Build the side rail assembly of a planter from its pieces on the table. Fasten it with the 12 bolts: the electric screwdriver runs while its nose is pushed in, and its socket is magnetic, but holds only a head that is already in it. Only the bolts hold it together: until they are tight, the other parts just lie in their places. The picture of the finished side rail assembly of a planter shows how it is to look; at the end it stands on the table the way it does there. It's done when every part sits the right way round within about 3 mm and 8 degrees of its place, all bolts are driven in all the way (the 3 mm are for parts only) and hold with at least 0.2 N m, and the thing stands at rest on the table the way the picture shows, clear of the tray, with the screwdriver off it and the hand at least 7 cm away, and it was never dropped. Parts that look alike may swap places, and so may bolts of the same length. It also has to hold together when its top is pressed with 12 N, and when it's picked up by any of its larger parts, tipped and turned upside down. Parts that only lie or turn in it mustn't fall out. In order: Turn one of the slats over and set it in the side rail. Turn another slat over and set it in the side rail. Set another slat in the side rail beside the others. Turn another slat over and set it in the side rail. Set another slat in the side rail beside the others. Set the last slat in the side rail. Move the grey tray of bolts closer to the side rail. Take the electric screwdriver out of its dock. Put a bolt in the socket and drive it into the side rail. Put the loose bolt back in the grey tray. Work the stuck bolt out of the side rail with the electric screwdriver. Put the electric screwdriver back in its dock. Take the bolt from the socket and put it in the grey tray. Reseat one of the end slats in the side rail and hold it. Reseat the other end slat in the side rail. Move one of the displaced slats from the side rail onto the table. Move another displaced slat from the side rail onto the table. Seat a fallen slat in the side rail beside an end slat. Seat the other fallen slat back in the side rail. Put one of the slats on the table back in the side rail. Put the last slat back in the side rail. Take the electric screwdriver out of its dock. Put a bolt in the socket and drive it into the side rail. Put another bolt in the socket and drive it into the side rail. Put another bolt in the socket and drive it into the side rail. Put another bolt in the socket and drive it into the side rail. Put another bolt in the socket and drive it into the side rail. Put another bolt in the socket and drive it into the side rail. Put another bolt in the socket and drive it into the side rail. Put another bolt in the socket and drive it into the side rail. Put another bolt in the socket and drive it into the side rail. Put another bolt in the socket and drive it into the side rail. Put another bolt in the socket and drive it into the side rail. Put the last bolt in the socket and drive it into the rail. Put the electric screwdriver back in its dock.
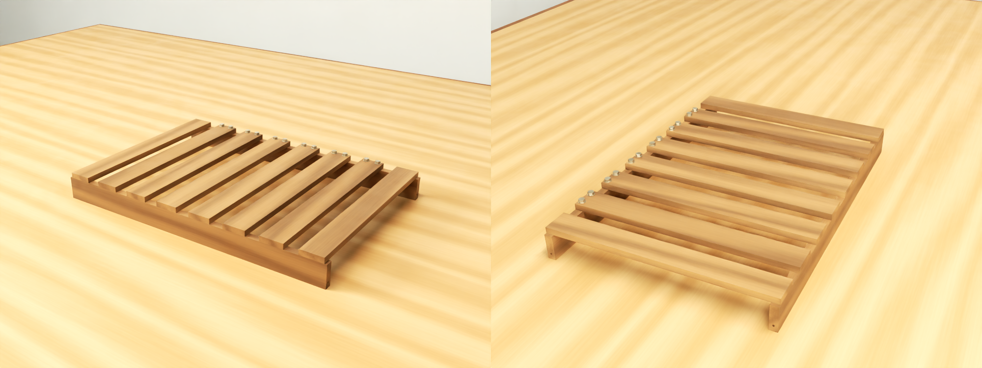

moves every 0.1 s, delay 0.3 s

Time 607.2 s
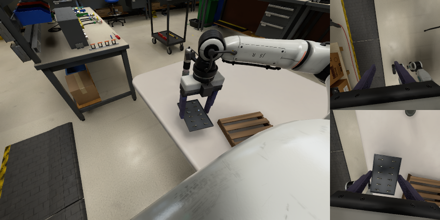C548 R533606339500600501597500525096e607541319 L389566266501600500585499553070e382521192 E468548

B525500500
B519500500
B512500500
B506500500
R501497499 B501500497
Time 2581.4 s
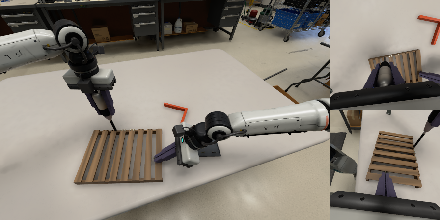C547 R491623302436577498497501600002e601542290 L443595334501600498600499497036e387530287 E501548

L499505500
hold
hold
L499505500
hold
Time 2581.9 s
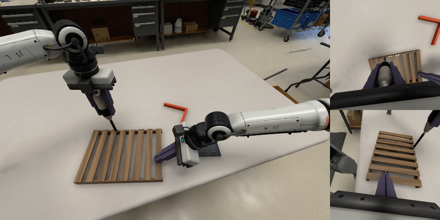C547 R491623302436577498497501600002e601542290 L443595334501600498600499498036e386530287 E501548

hold
L499506500
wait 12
L500504500
L500501500
L499499500
L497498500499500498500
L495499500499500495500
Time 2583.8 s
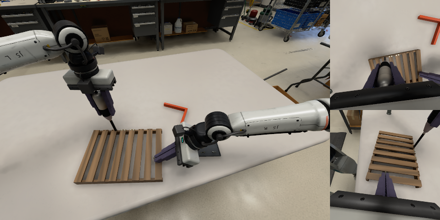C547 R491623302436577498497501600002e601542290 L443595334501600498600499497036e386530287 E501548

L493500500499500493500
L493500500499500493500
L496500500
hold
hold
